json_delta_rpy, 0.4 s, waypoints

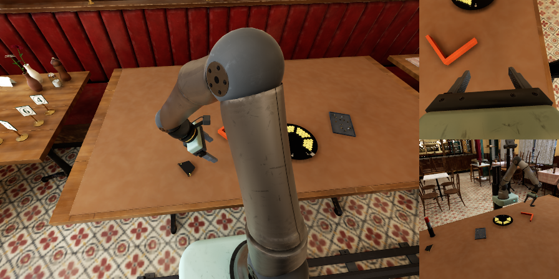R 435 83 76, 3 -60 -80, -100 -4 0, 88. Base. Camera 9 141 652, 63 -7 -77, -12 -99 0

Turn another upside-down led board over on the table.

{"arm": {"position": {"x": -27.8, "y": 95.7, "z": -32.1}, "rotation": {"roll": -7.6, "pitch": -0.2, "yaw": 25.2}}, "base": {"forward": 0.0, "left": -0.2, "turn_left": 0.0}}
